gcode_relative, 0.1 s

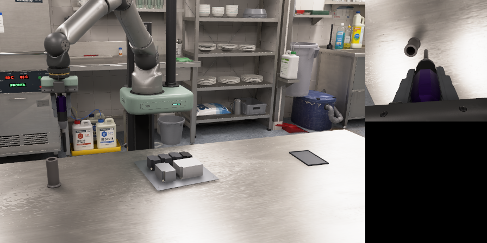R 495 -397 259, 0 0 -100, 10 99 0, 31. Base. Camera 1755 -408 595, -91 31 -29, 32 95 2

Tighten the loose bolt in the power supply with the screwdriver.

G91 G1 X-0.6 Y2.4 Z0.1 A-0.1 B-0.1 C-0.8 S0.0
